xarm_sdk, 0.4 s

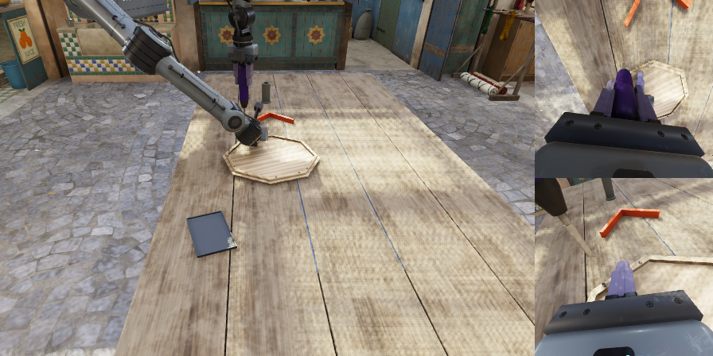R 476 59 37, -25 86 -44, 96 28 0, 0. L 409 82 218, 0 -1 -100, 99 11 0, 33. Base. Camera 985 -1005 595, -34 77 -54, 91 41 1
right.set_servo_cartesian([475.7, 59.1, 36.6, 179.9, -63.7, 106.2])
right.set_gripper_position(0)
left.set_servo_cartesian([409.4, 81.9, 217.6, -179.9, 0.8, 96.3])
left.set_gripper_position(302)
base.move(0.0, 0.0, 0.0)

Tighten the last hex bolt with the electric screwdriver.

right.set_servo_cartesian([473.6, 57.9, 31.7, 180.3, -63.1, 105.7])
left.set_servo_cartesian([440.4, 31.9, 219.0, -180.3, 0.9, 90.9])
left.set_gripper_position(11)
